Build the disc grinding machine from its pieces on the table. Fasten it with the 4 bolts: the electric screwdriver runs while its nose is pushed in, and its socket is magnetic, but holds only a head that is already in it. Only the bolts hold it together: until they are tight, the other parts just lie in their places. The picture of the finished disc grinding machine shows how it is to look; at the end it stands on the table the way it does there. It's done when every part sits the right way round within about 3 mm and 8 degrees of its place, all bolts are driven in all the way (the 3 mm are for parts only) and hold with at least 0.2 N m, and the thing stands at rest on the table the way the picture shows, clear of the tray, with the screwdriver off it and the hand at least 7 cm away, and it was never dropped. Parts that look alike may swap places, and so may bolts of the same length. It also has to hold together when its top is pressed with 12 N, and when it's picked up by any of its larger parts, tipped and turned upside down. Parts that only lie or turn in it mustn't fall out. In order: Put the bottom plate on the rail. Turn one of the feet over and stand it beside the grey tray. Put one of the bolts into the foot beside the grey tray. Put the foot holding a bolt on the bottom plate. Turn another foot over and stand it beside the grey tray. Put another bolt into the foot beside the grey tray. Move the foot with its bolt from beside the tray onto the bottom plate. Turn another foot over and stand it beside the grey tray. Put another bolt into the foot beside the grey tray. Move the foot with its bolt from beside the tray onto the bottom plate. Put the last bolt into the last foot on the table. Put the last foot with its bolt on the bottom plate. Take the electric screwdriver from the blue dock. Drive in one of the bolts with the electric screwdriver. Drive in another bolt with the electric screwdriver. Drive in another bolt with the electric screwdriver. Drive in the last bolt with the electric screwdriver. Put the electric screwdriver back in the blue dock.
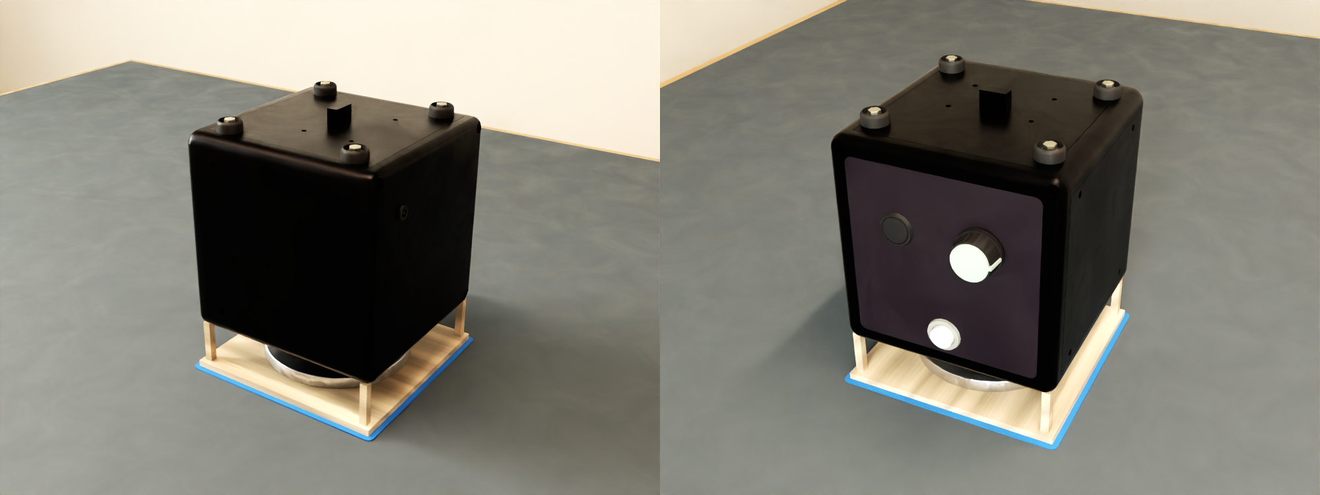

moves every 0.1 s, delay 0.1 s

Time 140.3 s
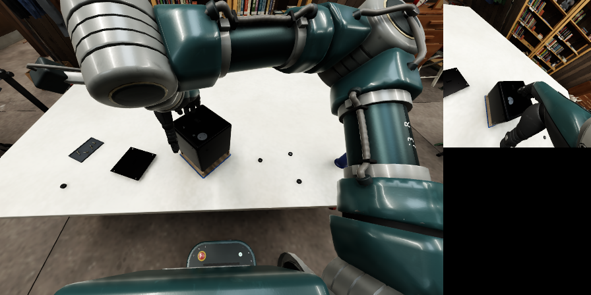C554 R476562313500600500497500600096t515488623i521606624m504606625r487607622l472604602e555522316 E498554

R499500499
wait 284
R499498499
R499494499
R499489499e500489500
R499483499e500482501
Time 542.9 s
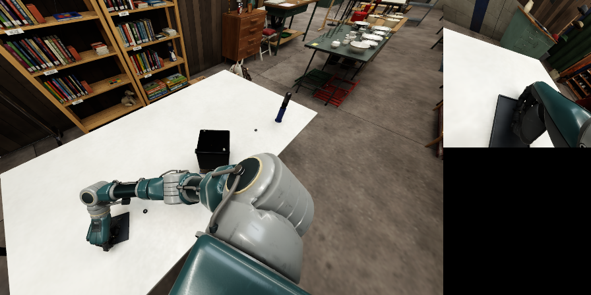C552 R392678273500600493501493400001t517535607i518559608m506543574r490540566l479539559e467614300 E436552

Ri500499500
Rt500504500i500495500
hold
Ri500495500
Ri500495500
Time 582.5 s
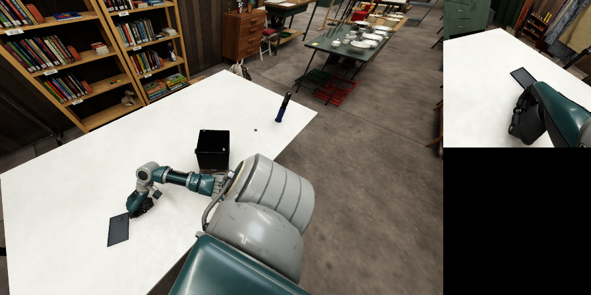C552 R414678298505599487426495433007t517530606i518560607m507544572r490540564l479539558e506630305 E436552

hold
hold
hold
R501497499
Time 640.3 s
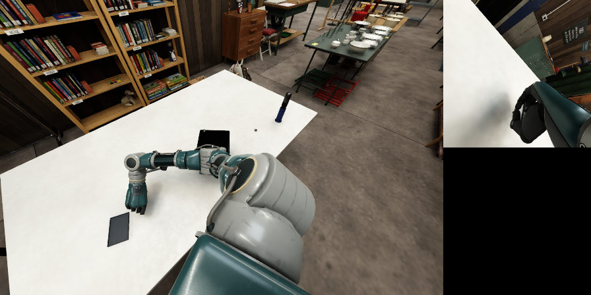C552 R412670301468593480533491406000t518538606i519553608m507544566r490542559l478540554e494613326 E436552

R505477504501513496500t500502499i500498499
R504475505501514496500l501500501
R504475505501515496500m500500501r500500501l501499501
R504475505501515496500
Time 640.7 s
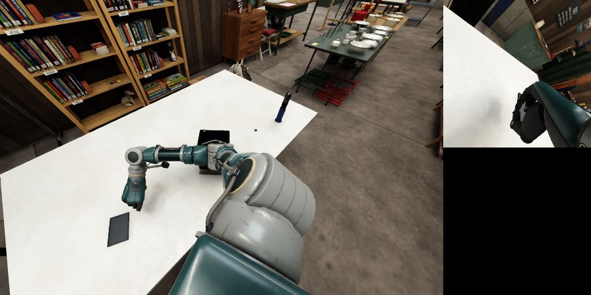C552 R414661304470595487513491401000t518538606i519553608m507544566r490542559l479541553e501612330 E436552

R505475504500515496500m500500502l500499501
R504475504500515496500r500500501l500500501
R504475505500515495500
R503475506499515495500l500500501
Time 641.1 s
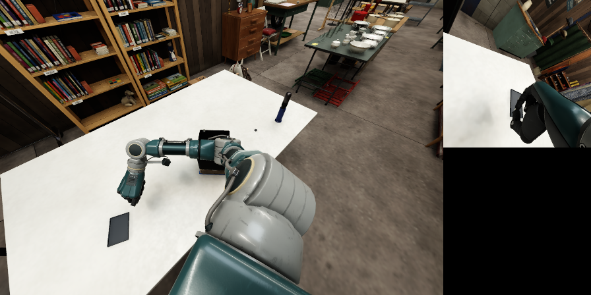C552 R416650306474596494490491401000t518538606i519553608m507544568r490542560l479540554e507609333 E436552

R503475506499515496500t500501500m500500501
R504475506499515496500r500499501
R504476506499515496500
R504476506499515496500t500502499
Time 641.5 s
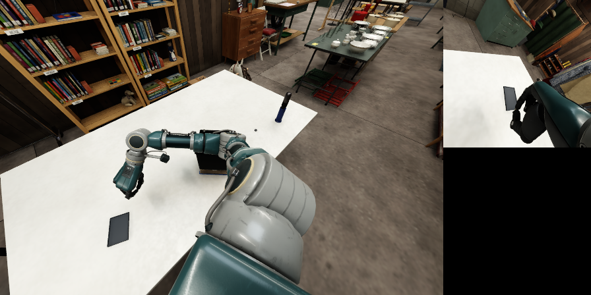C552 R417641309479598497471491405000t518537606i519553608m507544568r490541561l479540555e511606337 E436552

R504476506499515496500
R504475507498516496500
R505476508498516496500
R506477509498516496500
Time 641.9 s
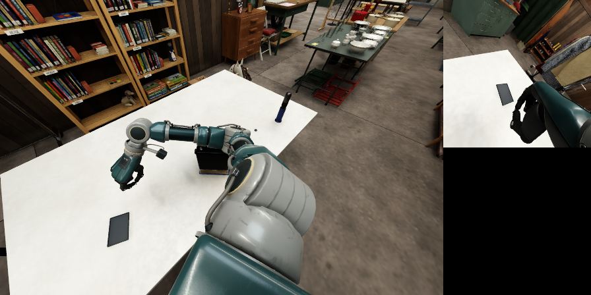C552 R419631313484599499449491414000t518537606i519553608m507544569r490541561l479540555e515602340 E436552

R506478509497517496500
R506478510497517496500i500499499
R507479511497517496500
R507480513497517496500
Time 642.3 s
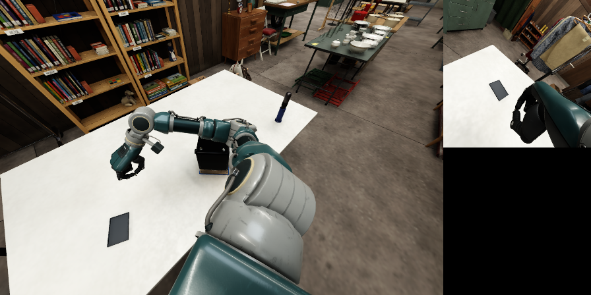C552 R422621318491600498427492432000t518537606i519554608m507544569r490541561l479540555e519598343 E436552

R508481514496518497500
R509482515496518497500
R510483516496518497500
R511486517495518497500
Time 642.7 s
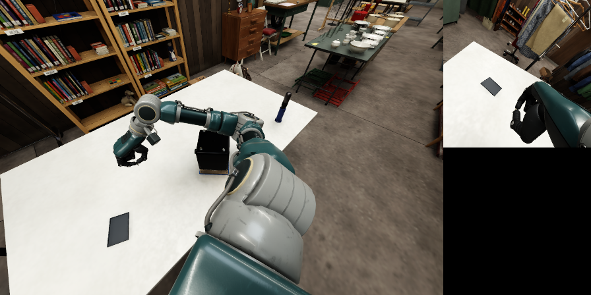C552 R425613324495600494412493454000t518538606i519554608m507544569r490541561l479540555e524593345 E436552

R512488518495518498500
R513492520496517498500
R514495521496516499500
R514498521496515499500
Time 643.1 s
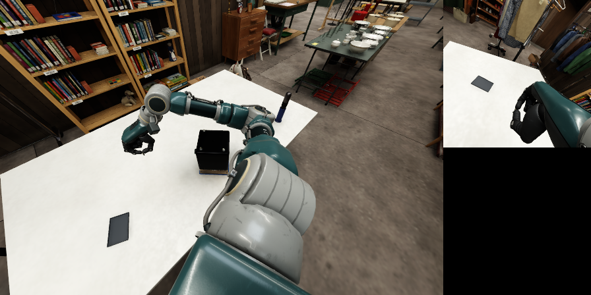C552 R430609333496599488403493478000t518538606i519554608m507544569r490541561l479540555e532587347 E436552

R514500521496515499500e523488499
R514502522496516499500
R514503522496516499500
R514503521496516500500
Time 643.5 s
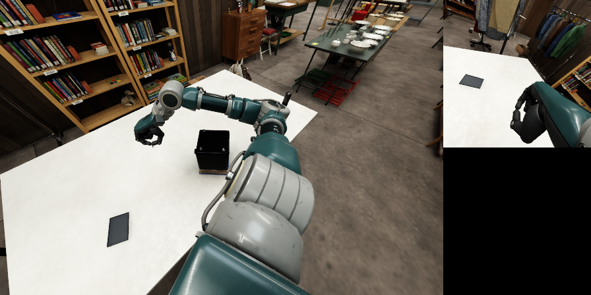C552 R436609342493598483400494502000t518538606i519554608m507544569r490541561l479540555e542581347 E436552

R514505521496516500500
R514508519496515501500
R512511517496514501500
R510511512497512500500
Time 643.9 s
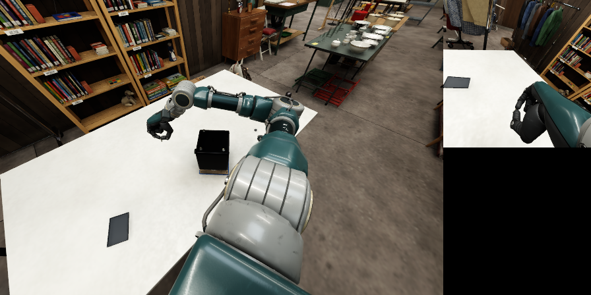C552 R442612351488597479403493525000t518538606i519554608m507544569r490541561l479540555e551577345 E436552

R506507507498508500500
R503504503499504500500
hold
hold
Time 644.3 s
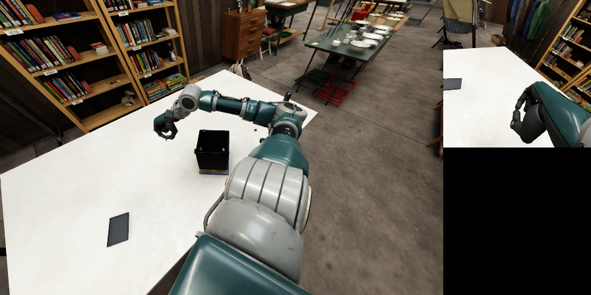C552 R444615354486596477406494535000t518538606i519554608m507544569r490541561l479540555e554580342 E436552

R500499498501500500500
hold
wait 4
B500499500
B499498499
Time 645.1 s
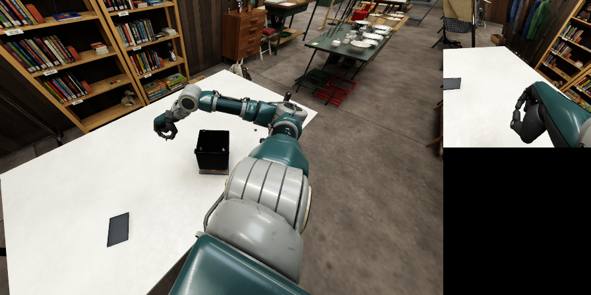C552 R444615354486596478406494535000t518538606i519554608m507544569r490541561l479540555e554580342 E436552

B499497498
B499497497
B498496496
B498494495
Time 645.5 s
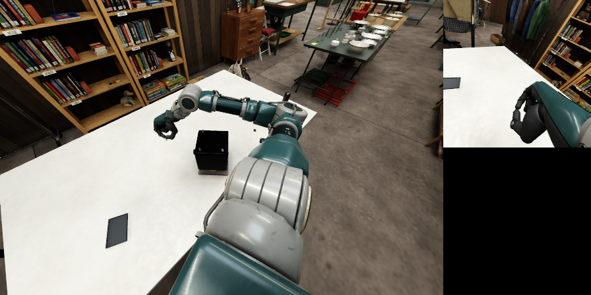C552 R444615354486596478406494535000t518538606i519554608m507544569r490541561l479540555e554580342 E436552

B497493494
B497493494
B497492494
B497491493
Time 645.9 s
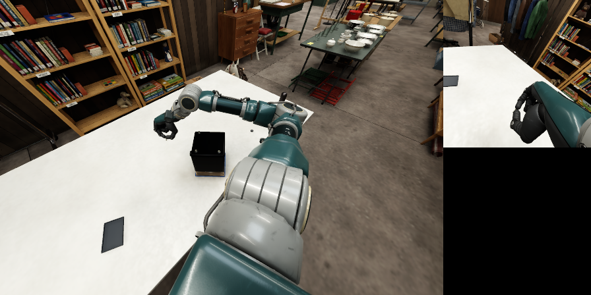C552 R444615354486596478406494535000t518538606i519554608m507544569r490541561l479540555e554580342 E436552

B496490492
B496489491
B496488490
B495488490
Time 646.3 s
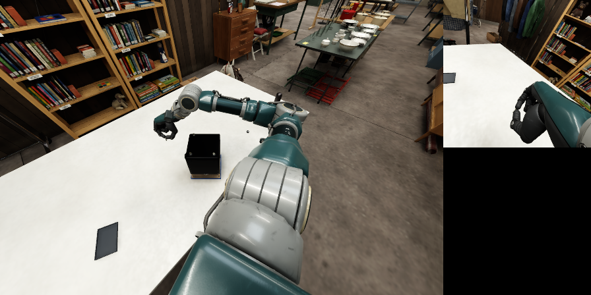C552 R444615354486596478406494535000t518538606i519554608m507544569r490541561l479540555e555580342 E436552

B495488490
B495487489
B495486488
B494485488
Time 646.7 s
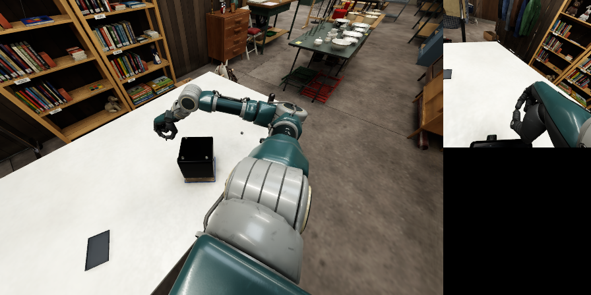C552 R444615354486596478406494535000t518538606i519554608m507544569r490541561l479540555e554580342 E436552

B494485488
B494485488
B494485487
B494484487
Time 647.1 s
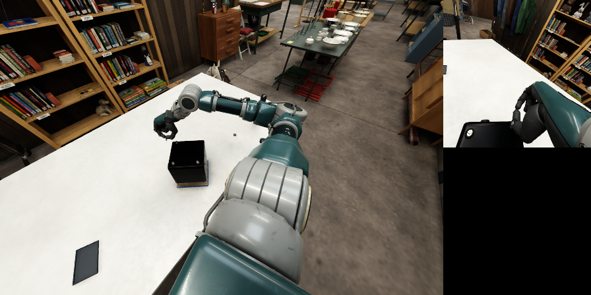C552 R444615354486596478406494535000t518538606i519554608m507544569r490541561l479540555e554580342 E436552

B494484486
B493483487
B493483486
R501499498 B493483487
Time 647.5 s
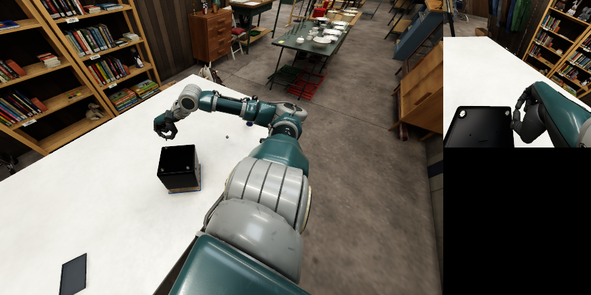C552 R444615354486596478406494535000t518538606i519554608m507544569r490541561l479540555e554580342 E436552

B494484486
B494484487
B494484486
B494484487
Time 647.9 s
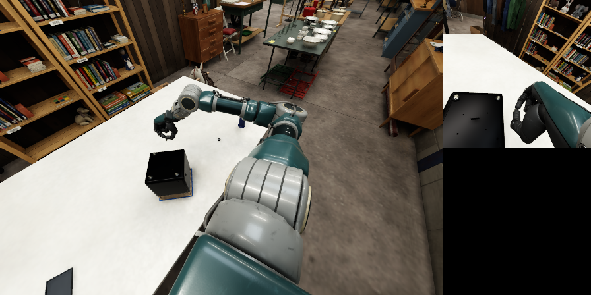C552 R444615354486596478406494535000t518538606i519554608m507544569r490541561l479540555e554580342 E436552

B494484487
B494484487
B494485487
B494485488
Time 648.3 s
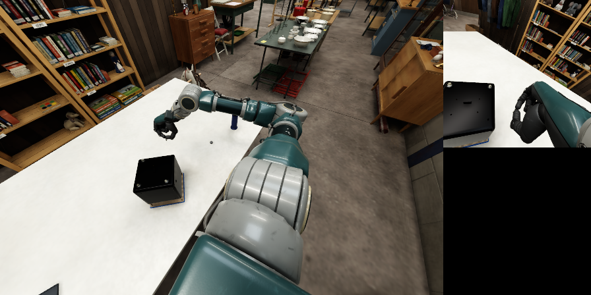C552 R444615354486596478406494535000t518538606i519554608m507544569r490541561l479540555e555580342 E436552

B494486488
B495486489
B495487489
B495487490
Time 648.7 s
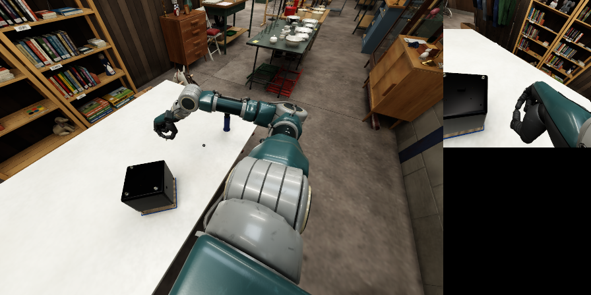C552 R444615354486596478406494535000t518538606i519554608m507544569r490541561l479540555e554580342 E436552

B495488490
B496489491
B496489491
B496490492
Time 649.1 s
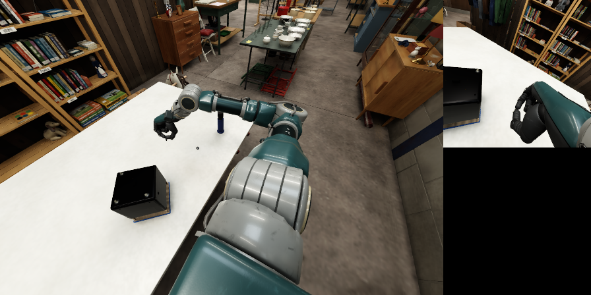C552 R444615354486596478406494535000t518538606i519554608m507544569r490541561l479540555e554580342 E436552

B497491493
B497492493
B497493494
B497494495
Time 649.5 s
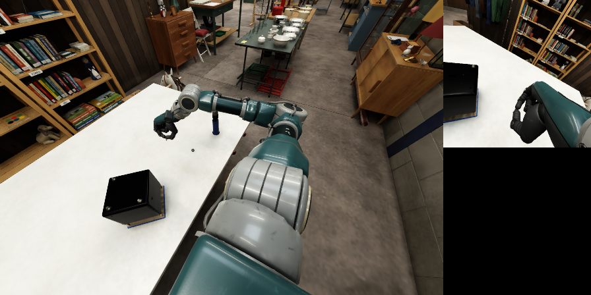C552 R444615354486596478406494535000t518538606i519554608m507544569r490541561l479540555e554580342 E436552

B498495496
B499495496
B499496497
hold
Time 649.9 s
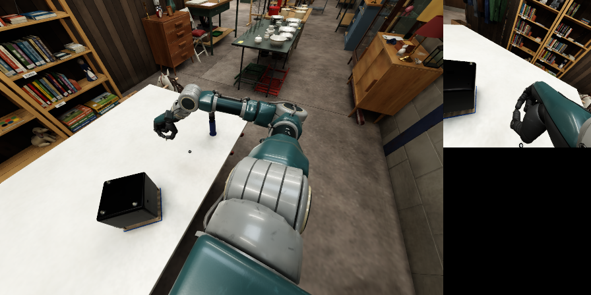C552 R444615354486596478406494535000t518538606i519554608m507544569r490541561l479540555e554580342 E436552

B499499499
Ri500499500
hold
hold
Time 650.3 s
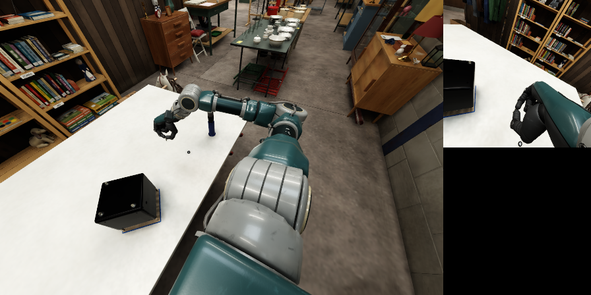C552 R444615354486596478406494535000t518538606i519554608m507544569r490541561l479540555e554580342 E436552

hold
hold
hold
hold
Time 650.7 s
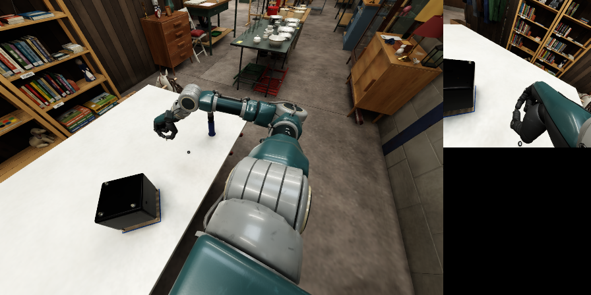C552 R444615354486596478406494535000t518538606i519554608m507544569r490541561l479540555e554580342 E436552

hold
Ri500498499
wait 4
E512500
E538500
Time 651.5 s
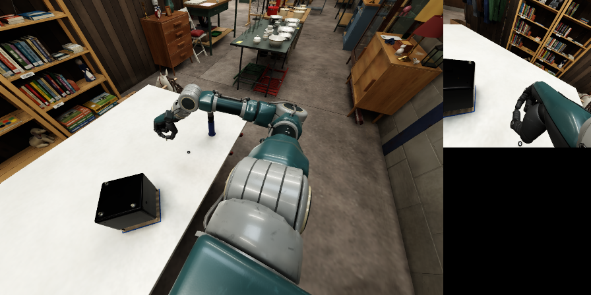C552 R444615354486596478406494535000t518538606i519554608m507544569r490541561l479540555e554580342 E436552

E572500
E601500
E616500
E611500
